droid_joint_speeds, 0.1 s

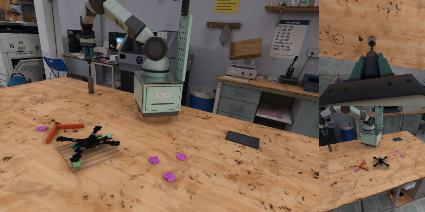R joints 24 52 -48 78 -141 -68 -141, 361 -474 1027, 0 0 -100, 90 -43 0, 34. Camera 286 953 1220, -29 -88 -37, -96 29 7

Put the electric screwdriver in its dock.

[0.00, 0.00, 0.00, 0.00, 0.00, 0.00, 0.00, 1.00]
